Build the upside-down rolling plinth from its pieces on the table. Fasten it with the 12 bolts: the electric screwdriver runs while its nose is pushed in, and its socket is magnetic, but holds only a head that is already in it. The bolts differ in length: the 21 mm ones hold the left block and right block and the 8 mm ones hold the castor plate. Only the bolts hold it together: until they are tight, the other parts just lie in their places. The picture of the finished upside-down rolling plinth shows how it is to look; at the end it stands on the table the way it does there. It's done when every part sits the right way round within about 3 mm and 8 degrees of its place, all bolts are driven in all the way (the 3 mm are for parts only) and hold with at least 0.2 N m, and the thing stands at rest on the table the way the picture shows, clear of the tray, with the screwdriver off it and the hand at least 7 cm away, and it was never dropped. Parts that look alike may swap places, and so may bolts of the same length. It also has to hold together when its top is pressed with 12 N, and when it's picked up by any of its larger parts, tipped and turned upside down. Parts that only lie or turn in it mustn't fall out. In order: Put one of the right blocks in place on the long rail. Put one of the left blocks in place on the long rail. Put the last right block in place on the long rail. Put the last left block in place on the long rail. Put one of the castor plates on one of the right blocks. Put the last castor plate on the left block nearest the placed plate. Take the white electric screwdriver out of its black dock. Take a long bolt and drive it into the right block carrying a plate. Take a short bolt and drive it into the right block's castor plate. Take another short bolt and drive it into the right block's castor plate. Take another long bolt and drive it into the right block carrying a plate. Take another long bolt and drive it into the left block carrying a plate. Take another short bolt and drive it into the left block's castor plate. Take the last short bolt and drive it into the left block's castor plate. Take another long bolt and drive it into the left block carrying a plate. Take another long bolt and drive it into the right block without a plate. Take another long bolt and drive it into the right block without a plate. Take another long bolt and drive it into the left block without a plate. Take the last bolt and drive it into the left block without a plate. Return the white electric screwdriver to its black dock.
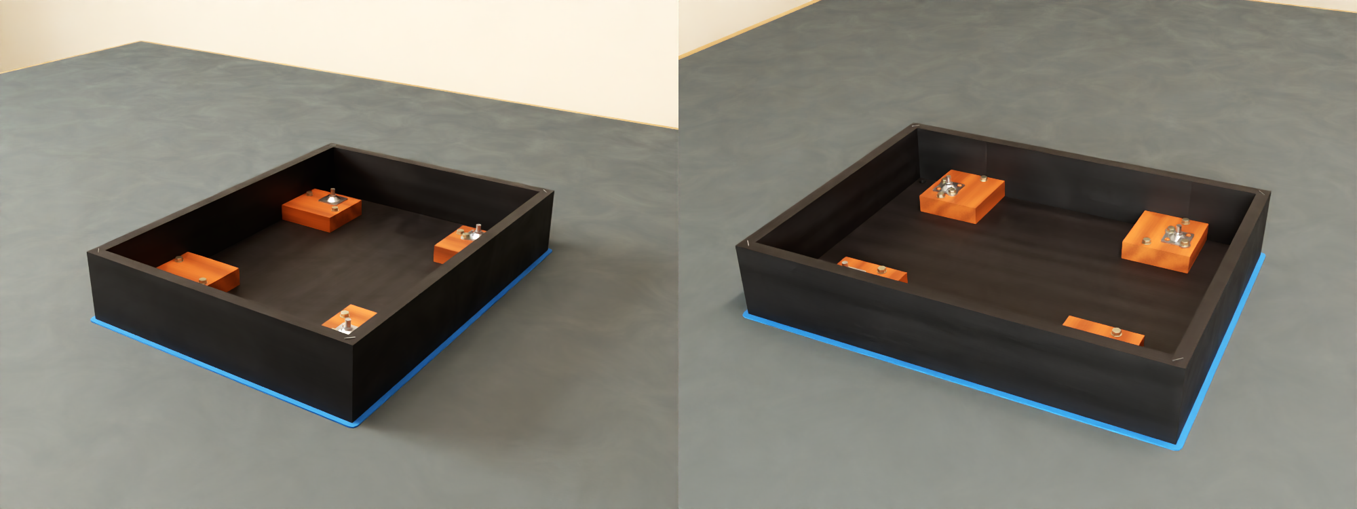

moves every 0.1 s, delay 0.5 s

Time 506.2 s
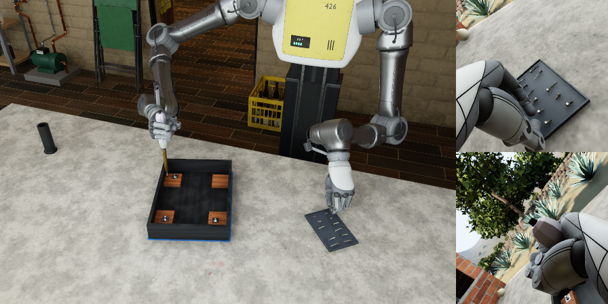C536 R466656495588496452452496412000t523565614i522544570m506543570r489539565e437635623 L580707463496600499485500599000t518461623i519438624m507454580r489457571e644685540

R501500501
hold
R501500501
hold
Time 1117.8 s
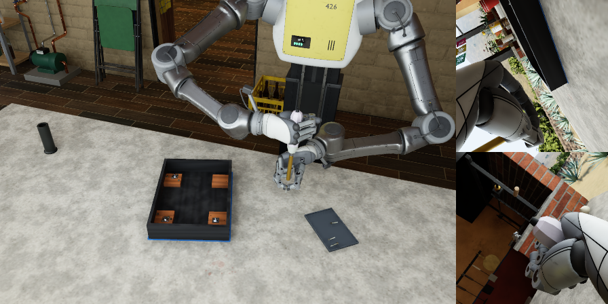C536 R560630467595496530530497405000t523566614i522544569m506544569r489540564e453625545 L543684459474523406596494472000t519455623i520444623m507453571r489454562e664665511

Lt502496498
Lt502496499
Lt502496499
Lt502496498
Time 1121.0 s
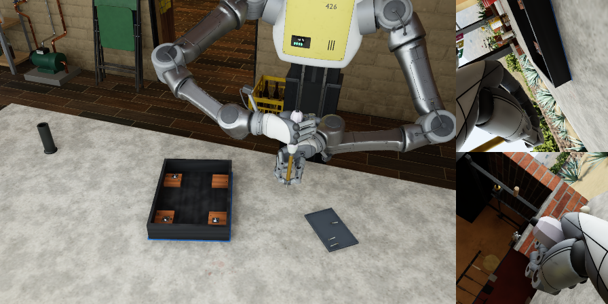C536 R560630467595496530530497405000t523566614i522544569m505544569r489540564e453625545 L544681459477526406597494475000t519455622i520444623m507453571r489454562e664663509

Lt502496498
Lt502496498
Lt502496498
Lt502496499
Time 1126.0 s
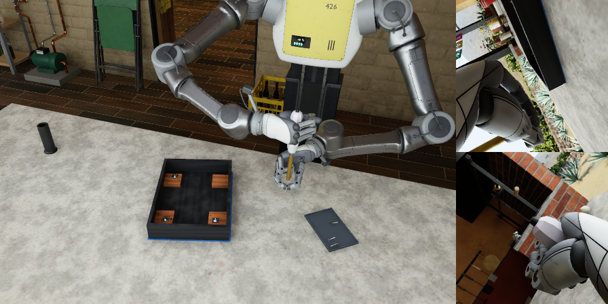C536 R560630467595496530530497405000t523566614i522545569m506543569r490540564e453625545 L543684460477526406597494475000t519455623i520444623m507453571r489454562e664664510

Rm499504497 Lt502496498
L500494500t502496498
L501489500499499500500t502496498
Rr499507493 L501487501t502496499
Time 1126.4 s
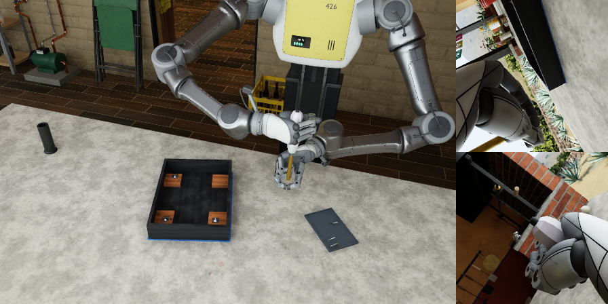C536 R560630467595496530530497405000t523566614i522545569m506543569r490540564e453625545 L543684460477526406597494475000t519455623i520444623m507453571r489454562e664664510

L501488501t502496499
L501490501t502496498
L501492501t502496498
Rm501503496 Lt502496498
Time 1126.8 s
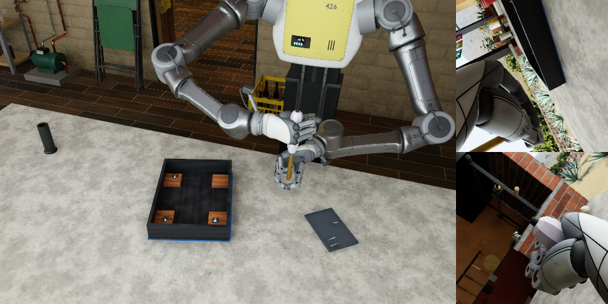C536 R560630467595496530530497405000t523566614i522545569m505544569r489540564e453625545 L543683459477526406597494475000t519455623i520444623m507453571r489454562e664664510

Lt502496499
Lt502496499
Lt502496499
L500503501t502496498e498500500
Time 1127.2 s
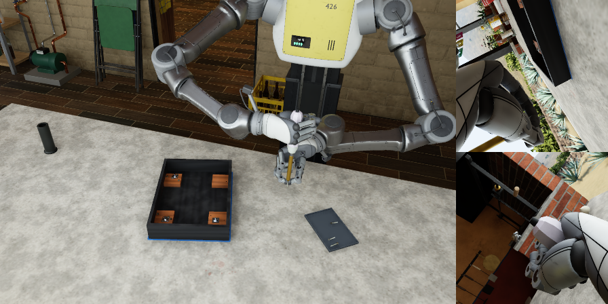C536 R560630467595496530530497405000t523566614i522545569m505544569r489540564e453625545 L544679459478526406597494476000t519455623i520444623m507453571r489454562e664662508

L500509501t502496498
L500513501t502496498
L500514501t502496498
L500509501t502496498
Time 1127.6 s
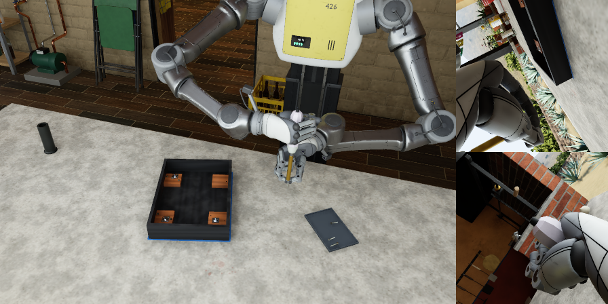C536 R560630467595496530530497405000t523566614i522545569m506543569r489540564e453625545 L544678459478525406597494476000t519455623i520444623m507453571r489454562e664662507

Rr500507493 Lt502496499
Lt502496499
Lt502496498
Rm499504497 Lt502496498
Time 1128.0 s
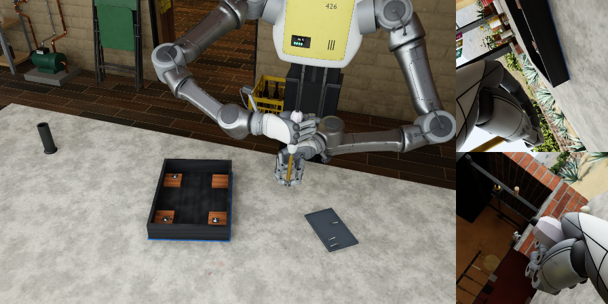C536 R560630467595496530530497405000t523566614i522545569m506543569r489540564e453625545 L544681459478526406597494476000t519455623i520444623m507453571r489454562e664663509

Lt502495498
Lt502495498
Lt502495498
Lt502495498
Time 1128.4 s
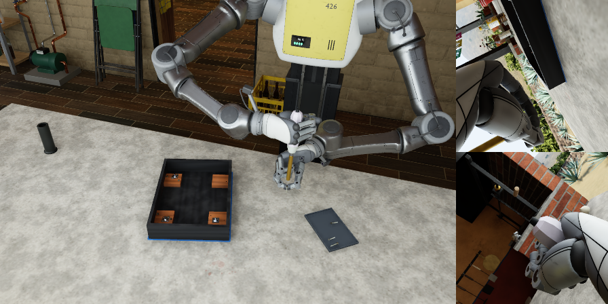C536 R560630467595496530530497405000t523566614i522545569m506543569r490540564e453625545 L544684459478526406597494476000t519455623i520444623m507453571r489454562e663665510

Lt502495498
Rm500503496 Lt502495498
Lt502495498
Lt502495498
Rm501504497 Lt502495498
Ri500506493 Lt502495498
Rr499507494 Lt502495498
Lt502495498
Lt502495498
Lt502495498
Rm500503496r499507493 Lt502495498
Lt502495498
Lt502495498
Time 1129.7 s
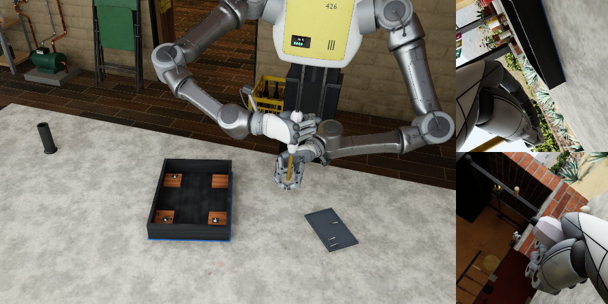C536 R560630467595496530530497405000t523566614i522545569m506544569r489540564e453625545 L544684459478526406597494476000t519455623i520444623m507453571r489454562e663665510

Lt502495498
Lt502495498
Lt502495498
Rm499504497 Lt502495498
Lt502495498
Ri501507494 Lt502495498
Lt502495498
Lt502495498
Lt502495498
Rm501503496 Lt502495498
Rr500507493 Lt502495498
Lt502495498
Lt502495498
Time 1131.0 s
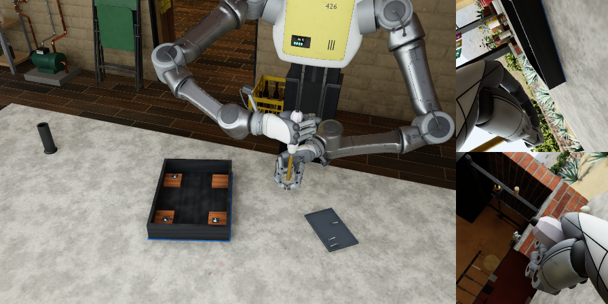C536 R560630467595496530530497405000t523566614i522545569m506543569r490540564e453625545 L544684459478526406597494476000t519455623i520444623m507453571r489454562e663665510

Lt502495498
Lt502495498
Lt502495498
Lt502495498
Lt502495498
Lt502495498
Lt502495498
Lt502495498
Ri501506493 Lt502495498
Rm499503497 Lt502495498
Lt502495498
Lt502495498
Lt502495498
Rr499507494 Lt502495498
Lt502495498
Rm500504497 Lt502495498
Lt502495498
Lt502495498
Rm501503496 Lt502495498
Lt502495498
L501497501499500500500t502495498
L501491501497500499500t502495498
L500487501497500498500t502495498
L500487501498500499500t502495498
Ri501507494 L501489501t502495498
L501490501t502495498
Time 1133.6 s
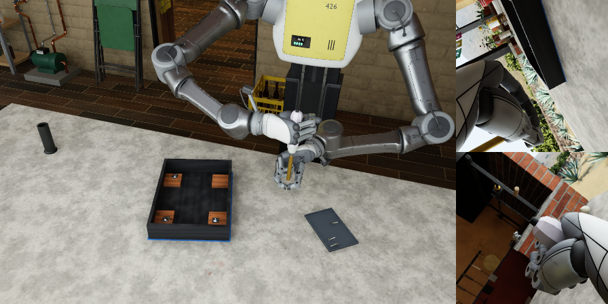C536 R560630467595496530530497405000t523566614i522544569m506543569r489540564e453625545 L544684459478525406597494476000t519455623i520444623m507453571r489454562e663665510

L501493501t502495498
Lt502495498
Lt502495498
Rm499504497r500507493 Lt502495498
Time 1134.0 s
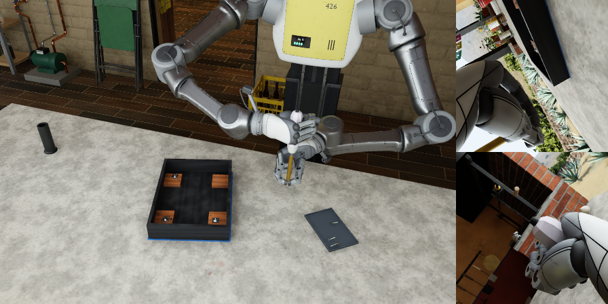C536 R560630467595496530530497405000t523566614i522544569m506543569r489540564e453625545 L544679459478523405597492476000t519455623i520444623m507453571r489454562e664663508

L500502501t502495498
L499507501t502495498e498502500
L500513501t502495498
L501514501t502495498
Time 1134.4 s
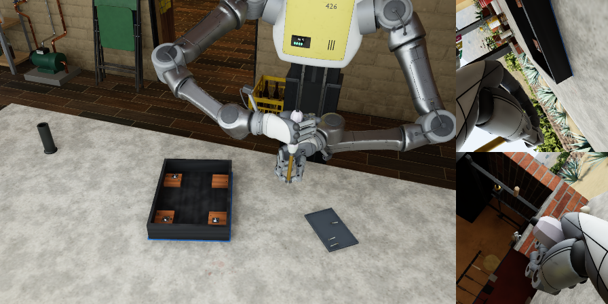C536 R560630467595496530530497405000t523566614i522545569m506543569r489540564e453625545 L544677459478523405597492476000t519455623i520444623m507453571r489454562e664662507

Rr499507493 L501511502t502495498
hold
L500501501
Rm501503496 L500499501
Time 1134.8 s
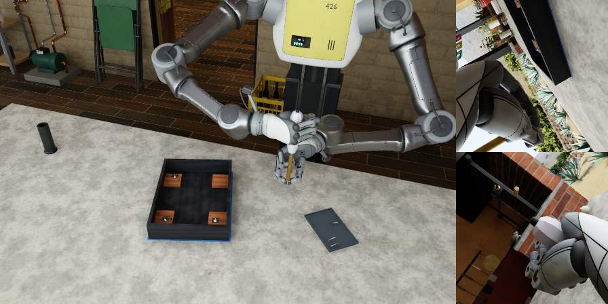C536 R560630467595496530530497405000t523566614i522545569m505544569r490540564e453626545 L544680459478522405597492476000t519455623i520443623m507453571r489454562e663663508

hold
Ri500506493
hold
hold
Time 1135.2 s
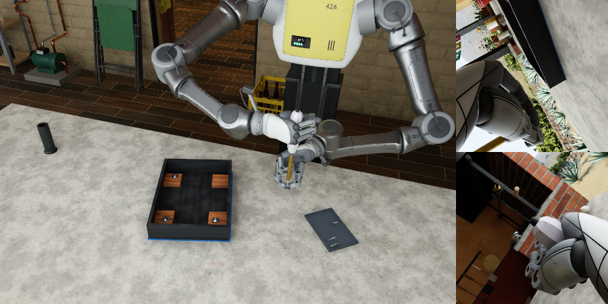C536 R560630467595496530530497405000t523566614i522545569m505544569r489540564e453625545 L544683459478522405597492476000t519454622i520444623m507453571r489454562e663665510

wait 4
Rm500503497
hold
Rm499503497
hold
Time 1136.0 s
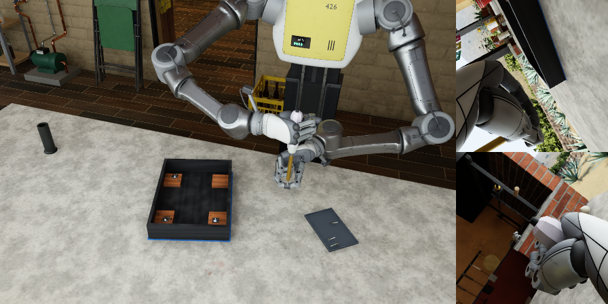C536 R560630467595496530530497405000t523566614i522545569m506543569r489540564e453625545 L544683460478523405597492476000t519454622i520444623m507453571r489454562e663665510

hold
Ri501506494
hold
hold
hold
Rm501503497
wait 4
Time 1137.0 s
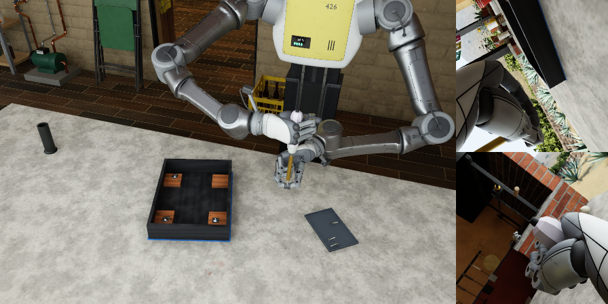C536 R560630467595496530530497405000t523566614i522544569m505543569r489540564e453625545 L544683460478523405597492476000t519454622i520444623m507453571r489454562e663665510

hold
hold
hold
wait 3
Rm499504497
